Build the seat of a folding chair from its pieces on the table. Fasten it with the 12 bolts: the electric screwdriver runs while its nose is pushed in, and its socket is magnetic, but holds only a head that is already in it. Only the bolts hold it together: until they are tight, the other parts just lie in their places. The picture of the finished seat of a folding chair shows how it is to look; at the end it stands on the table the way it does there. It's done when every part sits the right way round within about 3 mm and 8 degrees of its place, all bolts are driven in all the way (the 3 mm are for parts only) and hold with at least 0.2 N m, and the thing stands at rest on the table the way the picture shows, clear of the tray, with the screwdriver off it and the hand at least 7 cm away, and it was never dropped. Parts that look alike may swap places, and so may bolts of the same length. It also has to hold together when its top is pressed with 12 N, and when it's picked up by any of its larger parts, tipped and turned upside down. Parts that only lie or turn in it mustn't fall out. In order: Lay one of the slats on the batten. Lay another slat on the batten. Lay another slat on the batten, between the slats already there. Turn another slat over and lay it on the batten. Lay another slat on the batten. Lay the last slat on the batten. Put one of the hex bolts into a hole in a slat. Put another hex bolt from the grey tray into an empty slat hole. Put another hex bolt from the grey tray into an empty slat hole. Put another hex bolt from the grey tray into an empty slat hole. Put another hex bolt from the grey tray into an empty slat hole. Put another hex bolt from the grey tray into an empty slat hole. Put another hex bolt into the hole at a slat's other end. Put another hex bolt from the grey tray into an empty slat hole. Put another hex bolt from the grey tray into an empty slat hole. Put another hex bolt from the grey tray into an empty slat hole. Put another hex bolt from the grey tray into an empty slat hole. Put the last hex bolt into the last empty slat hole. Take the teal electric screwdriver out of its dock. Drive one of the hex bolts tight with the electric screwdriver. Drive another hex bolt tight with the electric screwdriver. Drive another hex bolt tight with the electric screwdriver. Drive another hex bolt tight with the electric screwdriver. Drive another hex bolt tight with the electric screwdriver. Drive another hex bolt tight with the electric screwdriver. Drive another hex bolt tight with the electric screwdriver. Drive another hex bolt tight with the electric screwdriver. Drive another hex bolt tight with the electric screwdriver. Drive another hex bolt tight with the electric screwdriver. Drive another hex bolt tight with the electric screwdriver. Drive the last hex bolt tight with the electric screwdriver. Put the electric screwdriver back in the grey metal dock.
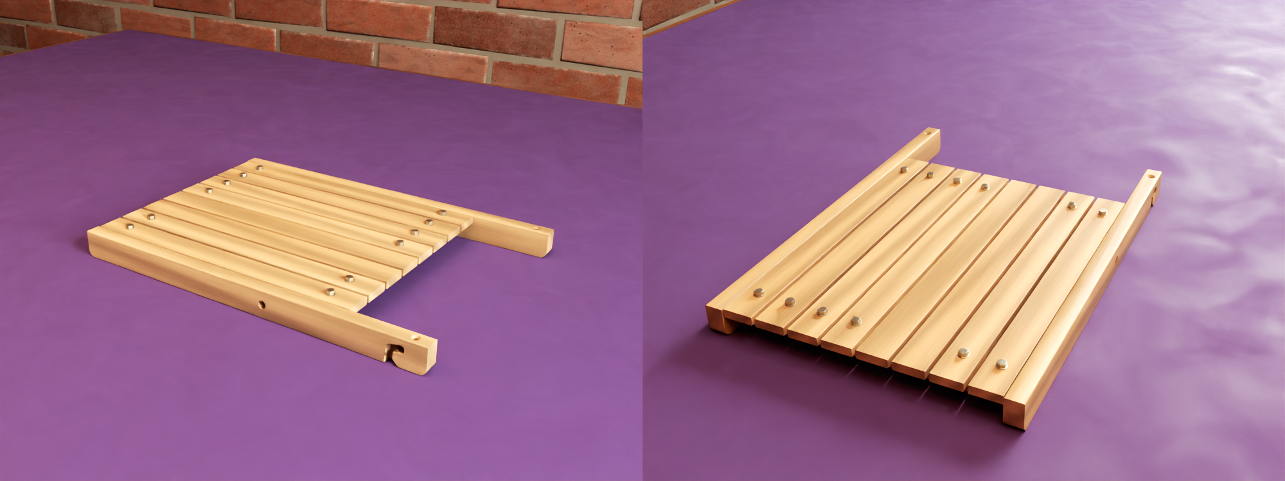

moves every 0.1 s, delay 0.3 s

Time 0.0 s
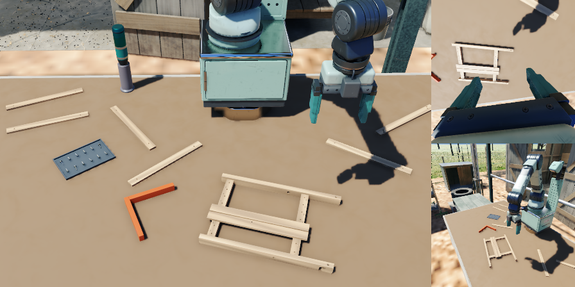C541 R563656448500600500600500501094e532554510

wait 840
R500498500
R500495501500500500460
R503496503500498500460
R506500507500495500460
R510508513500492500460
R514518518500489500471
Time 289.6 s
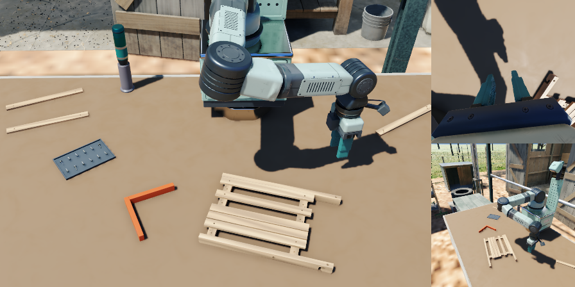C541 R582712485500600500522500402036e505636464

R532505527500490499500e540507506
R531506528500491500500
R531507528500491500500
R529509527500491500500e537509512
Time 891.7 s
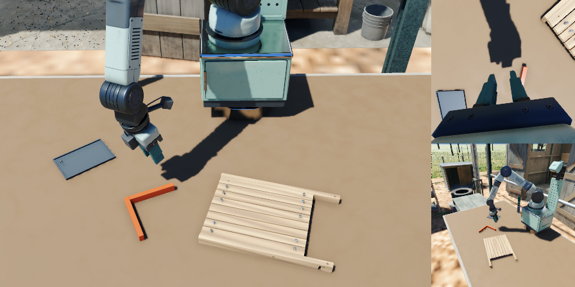C541 R456706472523596518566499424030e458580499

R462499508504525488500
R461500508502525487500
R461501507501525487500
R459501506500526487500e471535529
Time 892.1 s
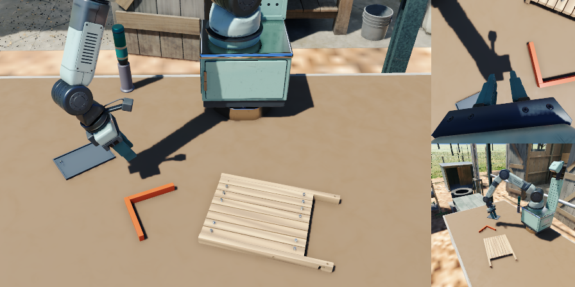C541 R440706475545588514531499405030e444590506

R460502506499526488500
R460503507497525488500
R461506507496525488500
R462509508495525488500
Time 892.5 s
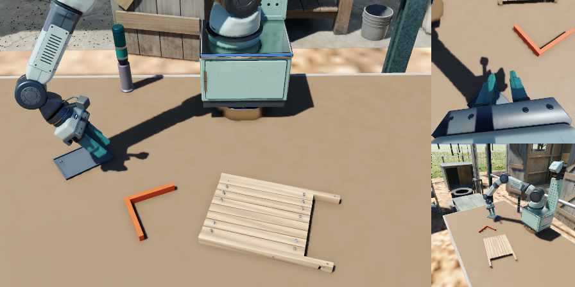C541 R422706478564577494492499400030e431604517

R461511508494525489500
R461512508493525490500
R468513506494521492500
R475514506495516494500
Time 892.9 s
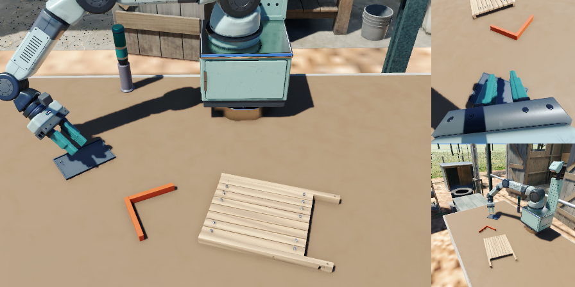C541 R405708481569563465456499410030e423621530

R485511503497510496500
R494508501498505498500
R498505500499502500500
hold
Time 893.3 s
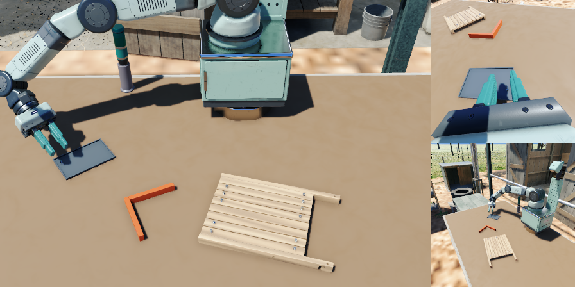C541 R391713484562551440430500429030e420640540

hold
hold
hold
hold
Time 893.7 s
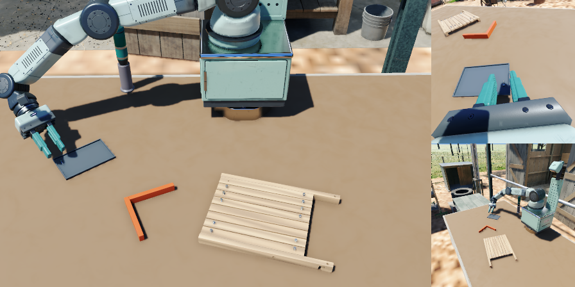C541 R389715485559549436427500432030e421644541

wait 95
R500500500500500500483
hold
hold
hold
hold
R501503499
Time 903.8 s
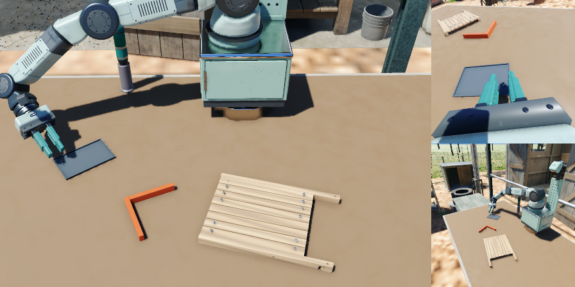C541 R389716485559549436427500432017e421644541

R502506499
R504509498500501500500
R505511497
R503510498
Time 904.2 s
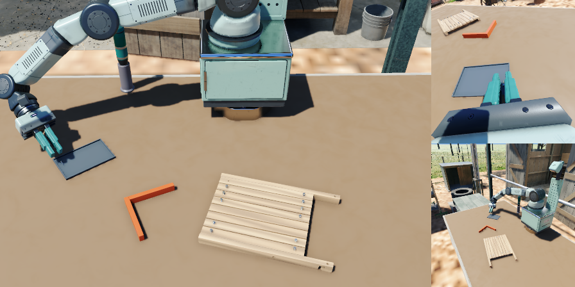C541 R389716485559549436427500432013e421644541

R502507500
R501504500
R500503500
hold
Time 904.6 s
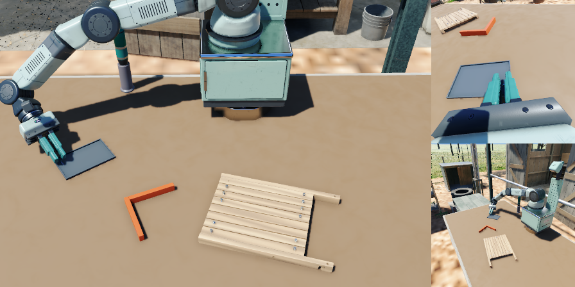C541 R391721484559549435426500433013e421646541

hold
R500501500500501500496
hold
hold
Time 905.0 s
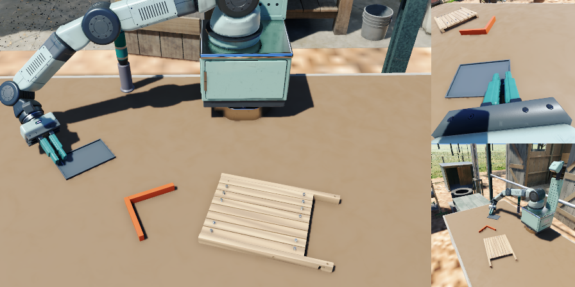C541 R391721484559549435426500432012e421648541

hold
hold
R501501501501505500500
R501501501500511500500
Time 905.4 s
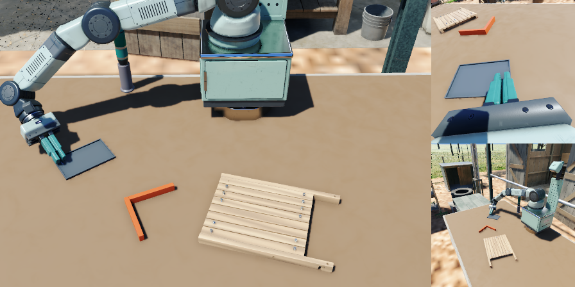C541 R391721484558548435426499433007e421647541

R502501502500513500500
R502501502501513500500
R501502503
hold
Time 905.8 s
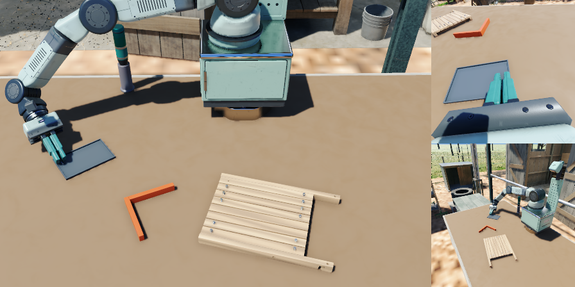C541 R391721484551548429419499441007e420642544

R499502501500501500500
hold
R500502501500500500493
hold
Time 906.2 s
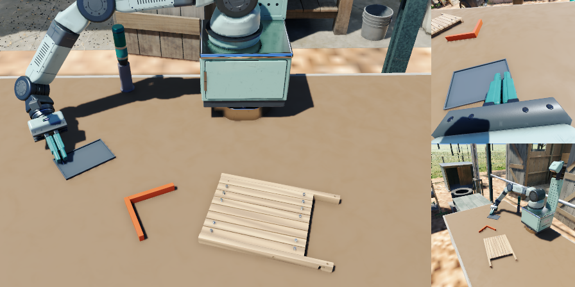C541 R391722484545549425414499449007e419635548

hold
hold
hold
hold
